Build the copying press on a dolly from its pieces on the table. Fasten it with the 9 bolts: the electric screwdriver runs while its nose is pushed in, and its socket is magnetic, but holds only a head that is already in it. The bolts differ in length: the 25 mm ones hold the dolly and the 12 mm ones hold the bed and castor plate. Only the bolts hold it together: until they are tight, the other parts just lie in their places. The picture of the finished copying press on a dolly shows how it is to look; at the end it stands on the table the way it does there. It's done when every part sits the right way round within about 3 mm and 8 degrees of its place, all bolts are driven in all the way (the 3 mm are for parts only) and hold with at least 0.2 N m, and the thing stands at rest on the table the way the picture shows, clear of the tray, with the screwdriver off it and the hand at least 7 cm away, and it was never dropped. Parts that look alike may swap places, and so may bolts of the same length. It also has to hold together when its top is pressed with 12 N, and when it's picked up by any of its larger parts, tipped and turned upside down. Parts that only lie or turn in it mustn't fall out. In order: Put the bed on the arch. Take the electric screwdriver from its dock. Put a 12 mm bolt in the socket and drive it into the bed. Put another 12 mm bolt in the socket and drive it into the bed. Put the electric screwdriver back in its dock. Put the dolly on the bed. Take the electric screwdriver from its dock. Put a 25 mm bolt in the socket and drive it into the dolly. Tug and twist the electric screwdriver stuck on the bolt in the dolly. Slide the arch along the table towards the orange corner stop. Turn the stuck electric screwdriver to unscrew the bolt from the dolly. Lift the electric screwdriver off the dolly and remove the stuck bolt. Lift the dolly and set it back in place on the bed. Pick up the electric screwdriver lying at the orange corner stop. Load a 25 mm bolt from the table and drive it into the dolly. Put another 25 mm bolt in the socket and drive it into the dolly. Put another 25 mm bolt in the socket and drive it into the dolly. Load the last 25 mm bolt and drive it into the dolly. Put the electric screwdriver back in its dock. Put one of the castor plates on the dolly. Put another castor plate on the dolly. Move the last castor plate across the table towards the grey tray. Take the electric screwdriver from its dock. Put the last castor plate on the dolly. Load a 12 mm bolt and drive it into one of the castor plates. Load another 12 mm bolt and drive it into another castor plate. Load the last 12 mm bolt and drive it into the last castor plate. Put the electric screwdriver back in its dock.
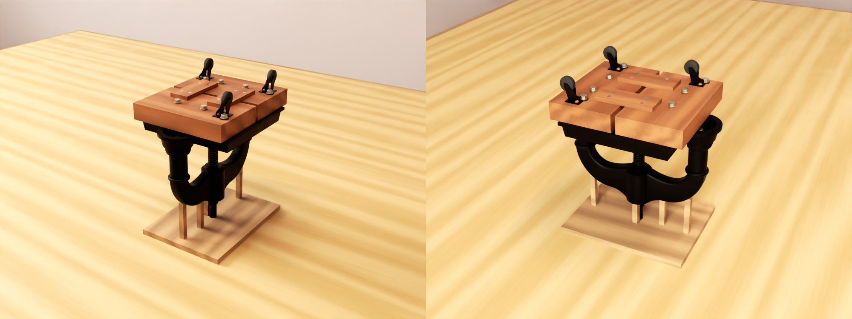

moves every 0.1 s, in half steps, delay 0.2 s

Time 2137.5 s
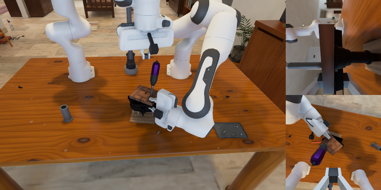C539 R505571400500600500403501476000e415506479 L510629401419500559500600499032e581543447

hold
hold
hold
L500498500
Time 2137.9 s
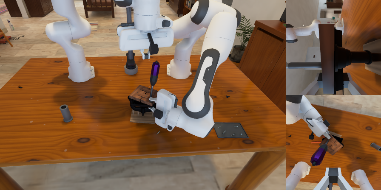C539 R505571400500600500403501476000e415506479 L510629401419500559500600499032e581543447

L500500500
hold
L501500501
hold
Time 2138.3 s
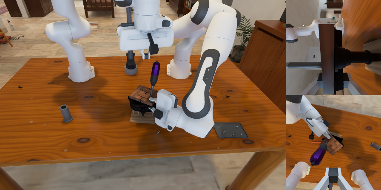C539 R505571400500600500403501476000e415506479 L510630401419500559500600500032e581543447

hold
hold
hold
hold
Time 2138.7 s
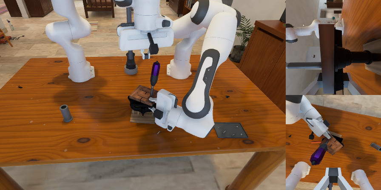C539 R505571400500600500403501476000e415506479 L510630401419500559500600500032e581543447

hold
hold
hold
hold
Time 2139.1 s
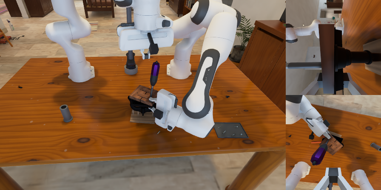C539 R505571400500600500403501476000e415506479 L510630401419500559500600500032e581543447

hold
hold
hold
hold
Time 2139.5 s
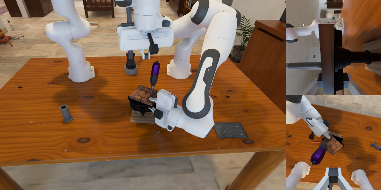C539 R505571400500600500403501476000e415506479 L510630401419500559500600500032e581543447

hold
hold
hold
hold
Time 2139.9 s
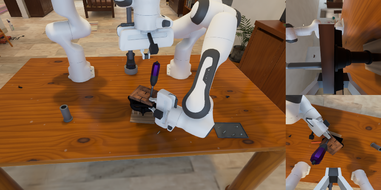C539 R505571400500600500403501476000e415506479 L510630401419500559500600500032e581543447

hold
hold
hold
hold
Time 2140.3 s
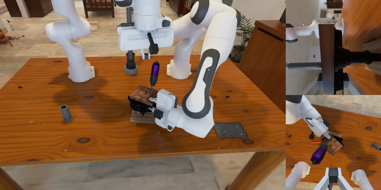C539 R505571400500600500403501476000e415506479 L510630401419500559500600500032e581543447

hold
hold
hold
hold
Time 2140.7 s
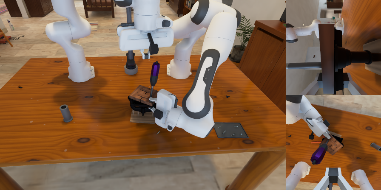C539 R505571400500600500403501476000e415506479 L510630401419500558500600500032e581543447

hold
hold
hold
hold
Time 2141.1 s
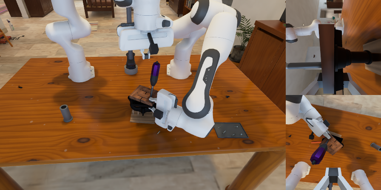C539 R505571400500600500403501476000e415506479 L510630401419500558500600500032e581543447

R497502497
R494506494
R491514489
R493522487
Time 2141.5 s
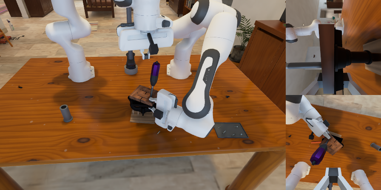C539 R504571399500600500403500476000e415506479 L510630401419500558500600500032e581543447

R493530490
R496532496
R500534500
R501534501
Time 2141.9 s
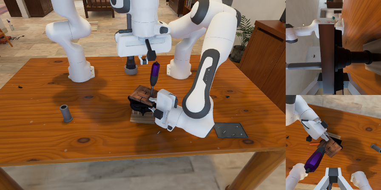C539 R503576397500600500403500476000e415506478 L510630401419500558500600500032e581543447

R501528501
R500516500
R504508501
R509504503
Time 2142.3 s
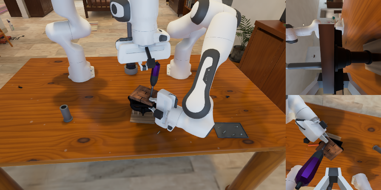C539 R503582397500600500403501476000e415507477 L510630401419500558500600500032e581543447

R514502503
R518500501
R520500500
R520500500
